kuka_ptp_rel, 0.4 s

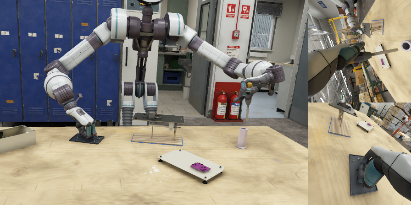R joints 30 50 -23 92 77 -58 -34, 626 -363 1, -8 9 -99, 72 70 0, 0, tips 24 49 133, 28 65 135, 9 55 83. L joints 56 52 -29 73 127 -66 -148, 824 384 275, 81 -43 -39, 44 89 -6, 0, tips 83 -118 98, 31 -56 102, 7 -51 86. Torso joints 518. Base. Camera 1966 -312 532, -95 20 -24, 19 98 6

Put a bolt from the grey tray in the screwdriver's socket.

L: SET_middle({middle_x 0.0, middle_y 0.9, middle_z -1.0})
